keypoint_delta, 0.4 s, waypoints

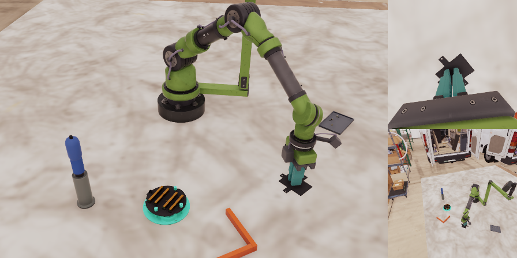R 282 771 819, 0 100 0, 19 0 -98, 10. Camera 787, 0 59 81, 100 0 0

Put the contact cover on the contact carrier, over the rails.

R500495500502500491498500509
